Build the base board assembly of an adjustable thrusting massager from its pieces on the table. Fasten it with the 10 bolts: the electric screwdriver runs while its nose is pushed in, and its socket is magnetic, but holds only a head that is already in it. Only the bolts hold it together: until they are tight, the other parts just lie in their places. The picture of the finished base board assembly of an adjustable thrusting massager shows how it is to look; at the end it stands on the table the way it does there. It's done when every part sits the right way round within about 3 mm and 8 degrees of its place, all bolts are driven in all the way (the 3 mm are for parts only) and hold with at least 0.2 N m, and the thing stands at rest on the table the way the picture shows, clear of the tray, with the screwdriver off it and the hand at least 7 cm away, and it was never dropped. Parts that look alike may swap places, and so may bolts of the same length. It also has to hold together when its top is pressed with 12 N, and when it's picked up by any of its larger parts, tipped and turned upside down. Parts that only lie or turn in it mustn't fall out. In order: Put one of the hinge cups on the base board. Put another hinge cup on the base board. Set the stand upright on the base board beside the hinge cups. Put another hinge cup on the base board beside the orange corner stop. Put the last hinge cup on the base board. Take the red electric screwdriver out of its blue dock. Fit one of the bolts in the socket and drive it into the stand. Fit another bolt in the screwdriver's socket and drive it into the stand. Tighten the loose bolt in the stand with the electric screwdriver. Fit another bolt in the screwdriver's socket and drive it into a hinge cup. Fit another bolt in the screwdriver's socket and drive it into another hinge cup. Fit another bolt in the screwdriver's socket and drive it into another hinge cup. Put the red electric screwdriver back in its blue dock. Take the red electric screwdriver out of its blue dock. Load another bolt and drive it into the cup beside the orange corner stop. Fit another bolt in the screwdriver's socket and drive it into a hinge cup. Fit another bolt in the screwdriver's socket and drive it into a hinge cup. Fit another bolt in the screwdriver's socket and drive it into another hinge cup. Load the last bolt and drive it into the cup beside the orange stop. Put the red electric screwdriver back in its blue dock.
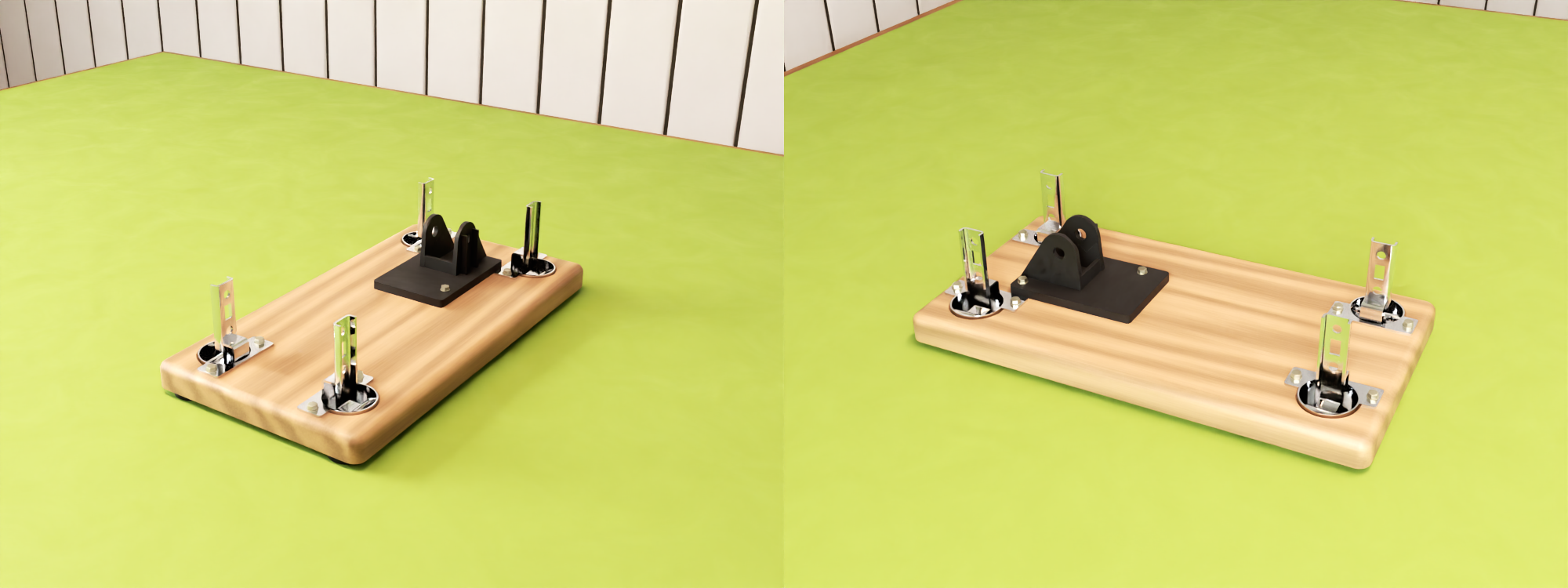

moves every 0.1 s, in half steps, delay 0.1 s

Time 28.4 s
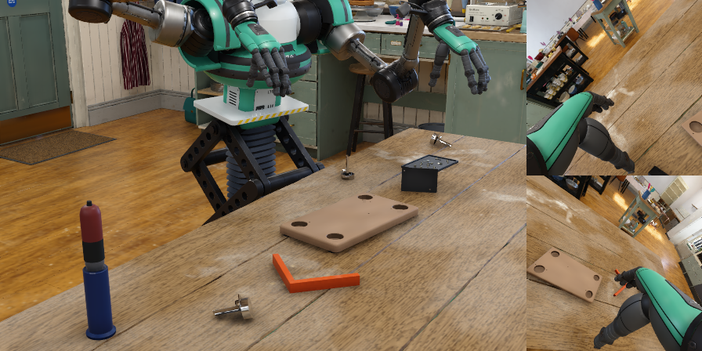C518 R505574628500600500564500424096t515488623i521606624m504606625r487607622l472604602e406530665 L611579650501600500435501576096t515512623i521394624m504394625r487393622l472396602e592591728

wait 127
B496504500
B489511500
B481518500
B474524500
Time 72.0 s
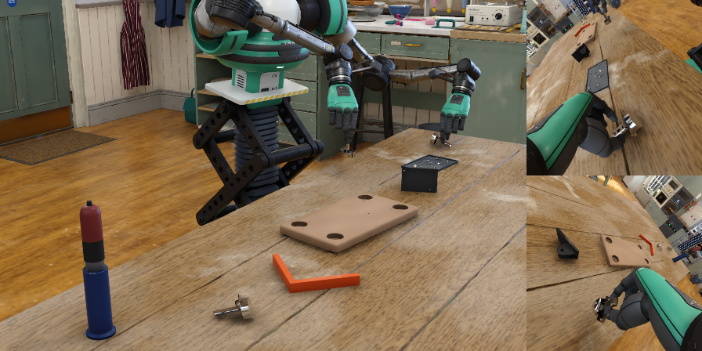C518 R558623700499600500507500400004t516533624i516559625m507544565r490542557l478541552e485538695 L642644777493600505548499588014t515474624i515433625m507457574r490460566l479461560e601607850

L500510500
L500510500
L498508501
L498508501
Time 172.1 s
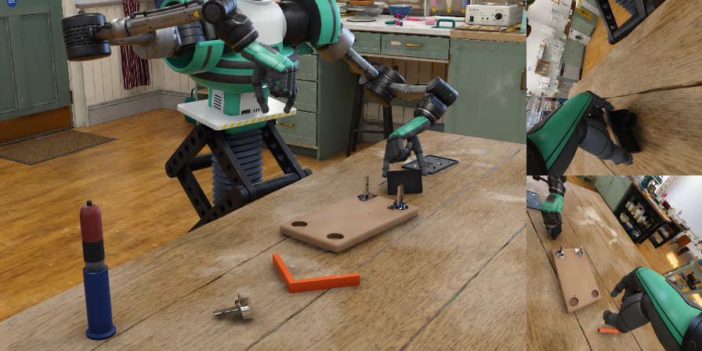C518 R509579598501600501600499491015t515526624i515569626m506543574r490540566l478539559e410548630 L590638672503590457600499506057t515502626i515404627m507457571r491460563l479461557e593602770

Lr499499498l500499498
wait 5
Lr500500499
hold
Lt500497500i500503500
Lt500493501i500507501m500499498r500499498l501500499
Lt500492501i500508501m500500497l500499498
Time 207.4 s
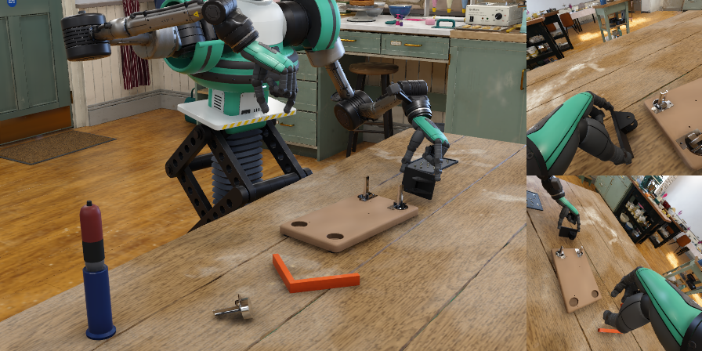C518 R509579598501600501600499491015t515526624i515569626m506543574r490540566l478539559e410548630 L597633658470591471431500572057t514501625i515404626m506455562r490457556l478458551e571620766

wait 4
Lt501493501
hold
L500508500t501494501i500506501
L500522500i500505501
L506526506t501495501i500504501
L515522514m500500501
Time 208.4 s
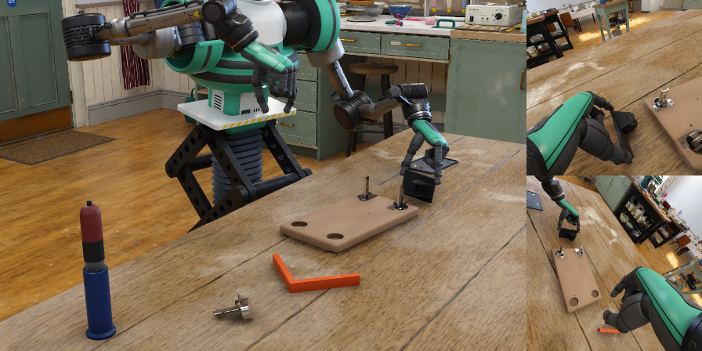C518 R509579598501600501600499491015t515526624i515569626m506543574r490540566l478539559e410548630 L597636658470591471431500572057t515501625i515403626m506455562r490457556l478458551e570620766

L522518522t500496501i500504501r500500501
L524520523l500500501
L523524519t500494501i500503501m500500501
L519528517
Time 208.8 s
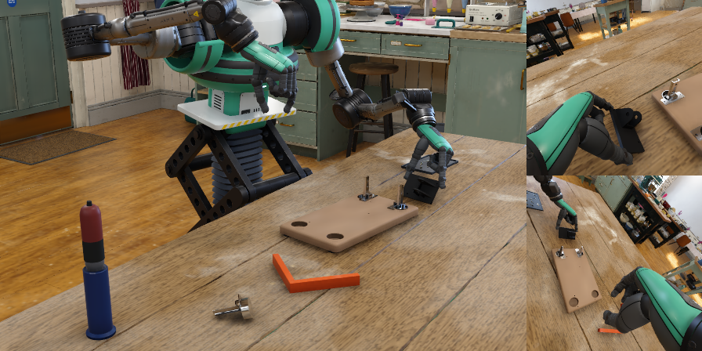C518 R509579598501600501600499491015t515526624i515569626m506543574r490540566l478539559e410548630 L602640662470591471431500572059t515503625i515403626m506455563r490457557l478458552e570619770

L515526514m500500501
L509526511t500496500r500500501
L504522507
L505518504t499496500
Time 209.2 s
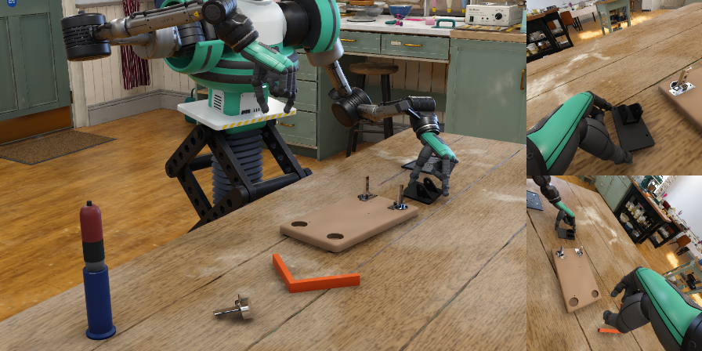C518 R509579598501600501600499491015t515526624i515569626m506543574r490540566l478539559e410548630 L604646665470591471431500572057t515501625i515404627m506455564r490457558l478458552e570619773

L503510501t500498500i500502500
hold
L500500500
hold
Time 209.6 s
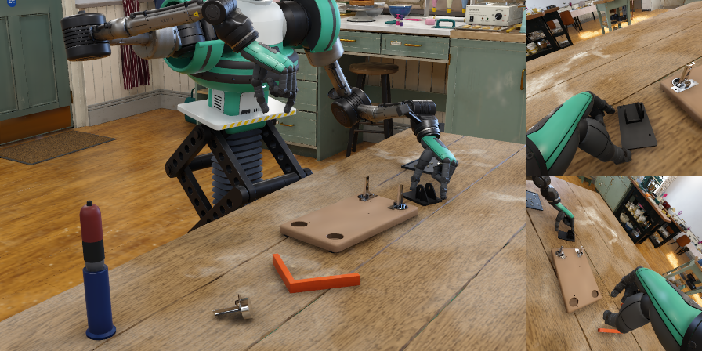C518 R509579598501600501600499491015t515526624i515569626m506543574r490540566l478539559e410548630 L605647665470591471431500572050t515498625i515411628m506455564r490457558l478458552e569619773

Lm500500501
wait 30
Ll501501501
L498496501t500501500i500494499m500501501r500501501
L498490501t500505500i500491498m500501505r500502504l501501504
L499476503t500510499i500488497m500500506r500502506l500501503
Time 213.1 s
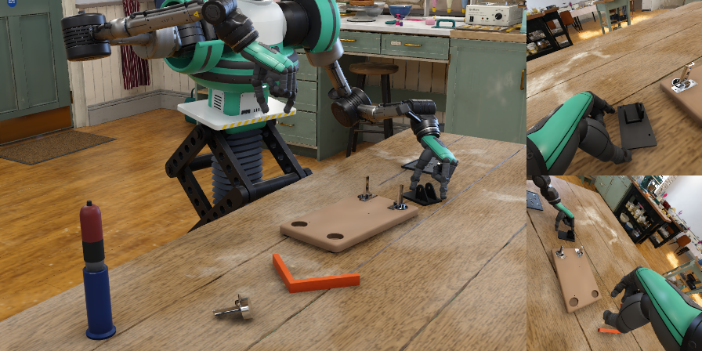C518 R509579598501600501600499491015t515526624i515569626m506543574r490540566l478539559e410548630 L605647665470591471431500572052t515499625i515409628m506456566r490458559l479459553e569619773

L501458502i500490497m500500506r500501505
L500444500t500505499m500500504r500500504l500500502
L502438499r500500502l500500502
L502436499500502500500
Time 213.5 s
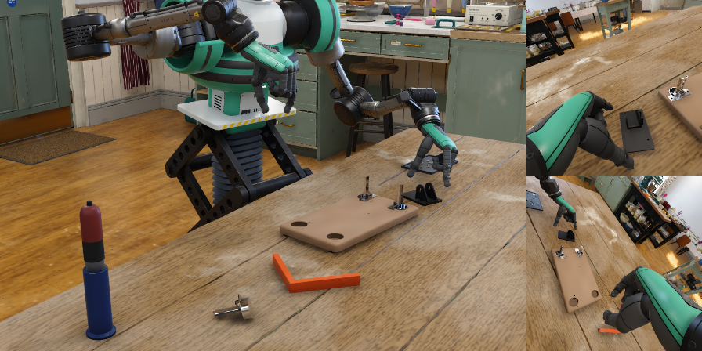C518 R509579598501600501600499491015t515526624i515569626m506543574r490540566l478539559e410548630 L605638665470591471431500572065t515509624i515402626m506456573r490460565l479460557e571618773

L502440499500508500500m500500501l500500502
L500460496500518500500
L500480491500528500500
L500494488501536502500l500501501
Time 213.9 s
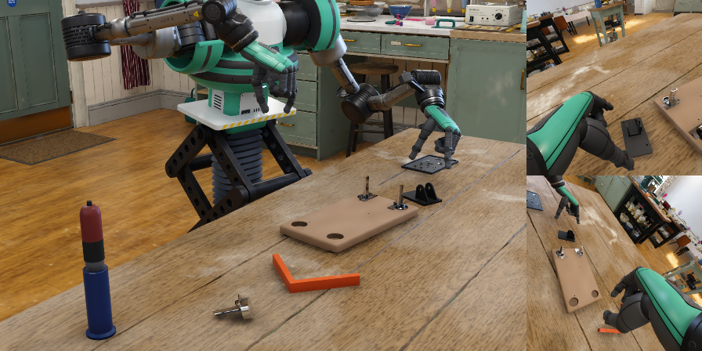C518 R509579598501600501600499491015t515526624i515569626m506543574r490540566l478539559e410548630 L605627665468591474437501578065t515509624i515402626m506456574r490460566l478460559e576616771

L499498487501538502500
L498500488498538501500
L498500488498538501500i500496499
L499500489500538500500
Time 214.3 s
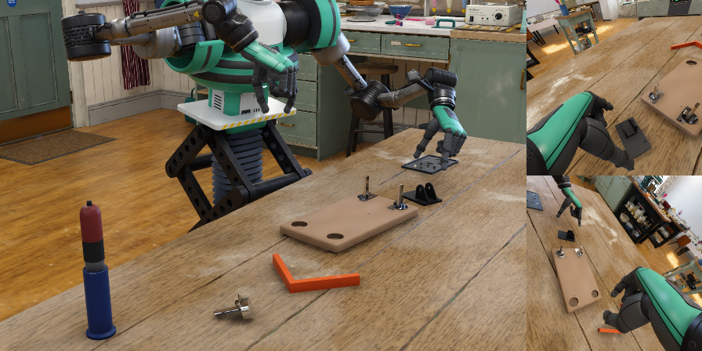C518 R509579598501600501600499491015t515526624i515569626m506543574r490540566l478539559e410548630 L604627662461591484461500592065t515509624i515402626m506456574r490460566l478461560e582612766

L499498489499538498500t500499500i500497499
L498500488499538498500
L498500488498538497500t500498500i500501500
L496500489497538495500
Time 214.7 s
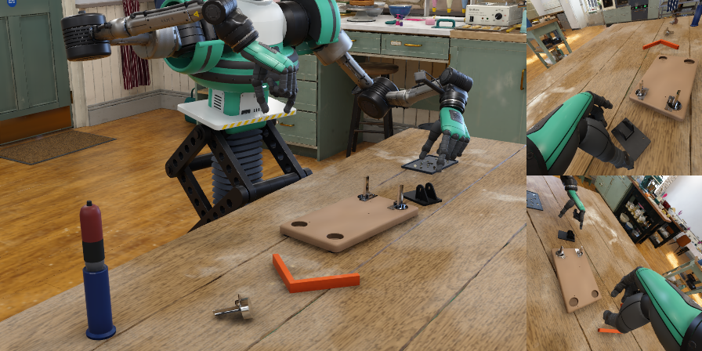C518 R509579598501600501600499491015t515526624i515569626m506543574r490540566l478539559e410548630 L604627660459591495489500599066t515508624i515398625m506456574r490460566l478461560e587609759

L496498489497536495500t500498500i500503500
L496498489496536493500i500502500
L497498490495536491500t500497500i500502500
L497500490495536491500t500494501i500505501m500500499l501500499
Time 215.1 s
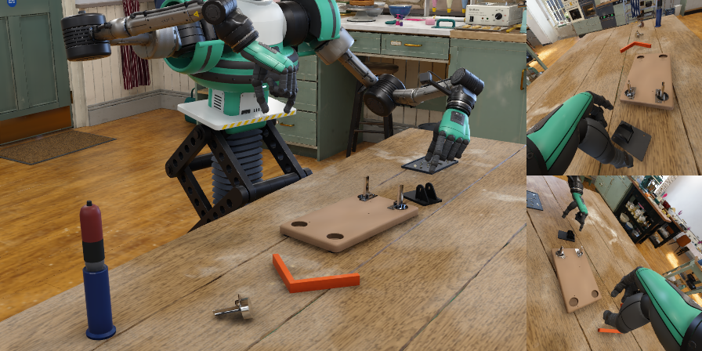C518 R509579598501600501600499491015t515526624i515569626m506543574r490540566l478539559e410548630 L603627658464593504516503599062t515505624i515402625m506456574r490460566l478461560e590606752

L497498490494536490500t500488502i500512502m500500497r500500498l501499498
L495498491493536488500t501477501i501523501r500500497l501500497
L495498491492534486500t501471499i501529499m500500497r500500497l500500497
L495498491492534486500t501471496i502527496m500500497r500500497
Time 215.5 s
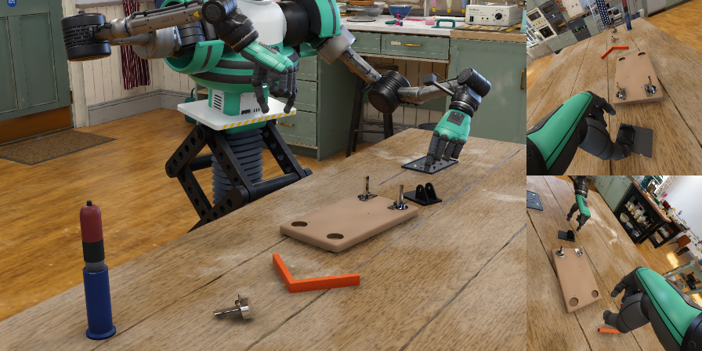C518 R509579598501600501600499491015t515526624i515569626m506543574r490540566l478539559e410548630 L603627656473596508542504591033t516487626i516421627m506456572r490460563l479461557e592602745

L493498492490534487500t501480495i502518495m500500497l500500498
L494498494490534487500t500495498i500504498m500500499l501500499
L497500495492534486500t499504501i498495501m500500502r500500502l501500502
L497500495491534484500t498516503i497484503m500501504r500501503l500500502
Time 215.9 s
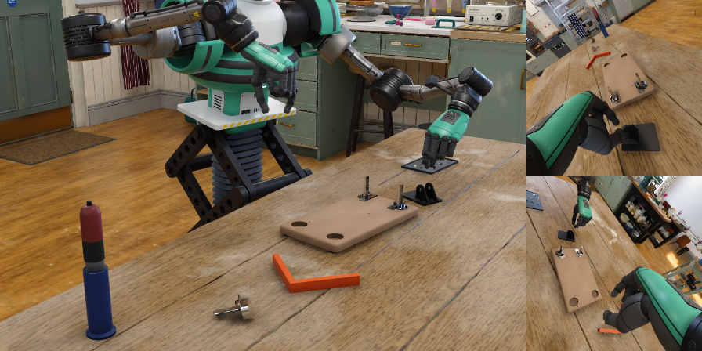C518 R509579598501600501600499491015t515526624i515569626m506543574r490540566l478539559e410548630 L602627655485599507564504577001t517465622i517441623m506456569r490460561l479461555e593600741

L496498493489534485500t499509502i498491502m500501504r500500502
L496500493490534487500t499510501i499491501m500500502r500500502l500500502
L496500493490532487500t500501500i499500500m500499502
L497512495494522490500t500505500i500495500r500500502l500500502
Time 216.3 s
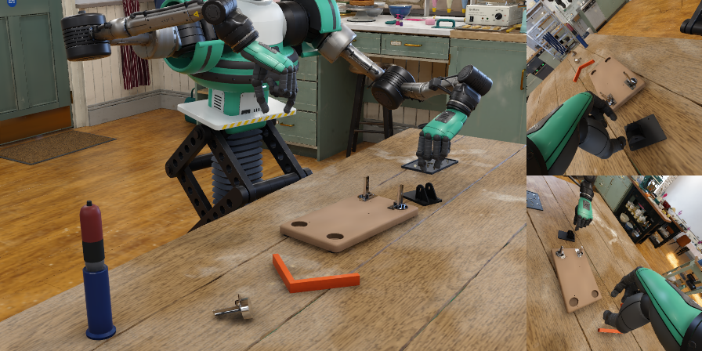C518 R509579598501600501600499491015t515526624i515569626m506543574r490540566l478539559e410548630 L602628653496600502581502558021t515478625i515428625m506457573r490460564l479461558e593597737

L496526498497512495500t500509500i500491500
L497524499t500509500
L500510500500502500500
hold
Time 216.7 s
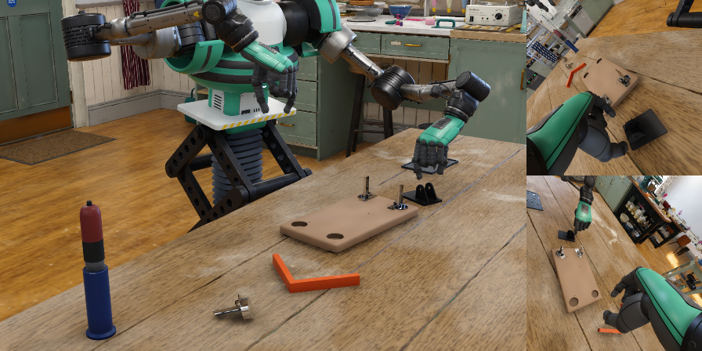C518 R509579598501600501600499491015t515526624i515569626m506543574r490540566l478539559e410548630 L601632652500600500586500551033t515486624i515420625m506456574r490460566l479461560e593597736

hold
L498500501
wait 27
L499500503
L495508512
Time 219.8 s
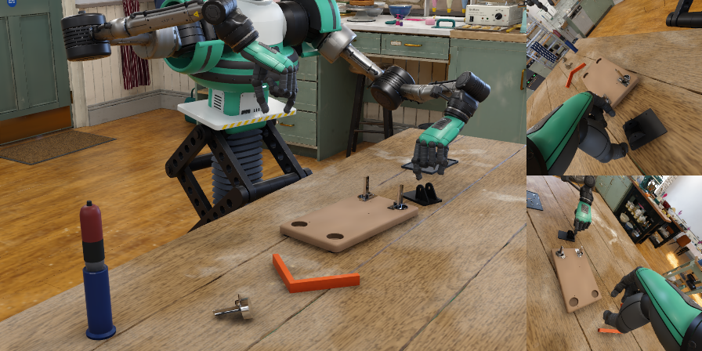C518 R509579598501600501600499491015t515526624i515569626m506543574r490540566l478539559e410548630 L601632652500600501586500551035t515487624i515419625m506456574r490460566l479461560e593597736

L489520520
L490528519
L494532513499498498500
L498534505
